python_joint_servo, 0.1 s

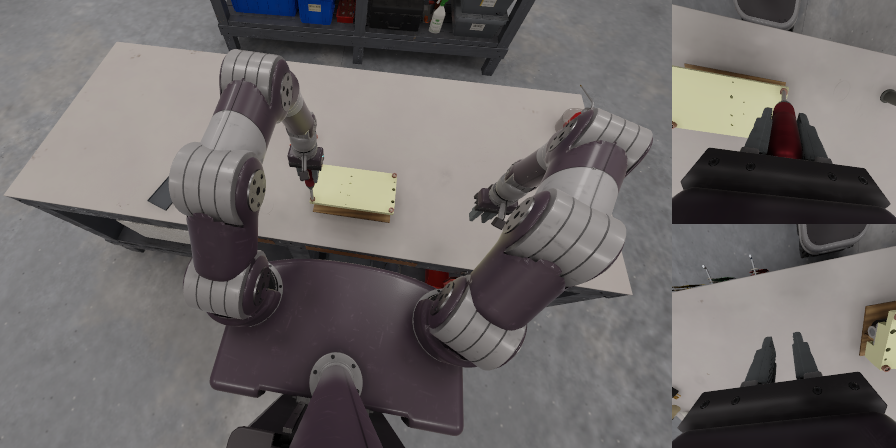R joints 27 43 35 79 0 23 -27, 426 -370 215, -1 1 -100, 0 100 1, 27. L joints -2 38 36 80 0 27 2, 468 171 244, -2 0 -100, 0 100 0, 34. Torso joints 897. Base. Camera 1 8 988, 39 6 -92, 16 -99 0
right.servo_j([0.466, 0.746, 0.619, 1.376, 0.008, 0.399, -0.475])
right.gripper.move(0.027)
left.servo_j([-0.040, 0.658, 0.634, 1.396, 0.003, 0.464, 0.033])
left.gripper.move(0.034)
torso.move(0.897)
base.move(0.000, 0.000, 0.000)

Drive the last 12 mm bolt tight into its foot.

right.servo_j([0.465, 0.746, 0.619, 1.376, 0.007, 0.400, -0.474])
left.servo_j([-0.037, 0.662, 0.638, 1.394, 0.013, 0.455, 0.020])
left.gripper.move(0.024)
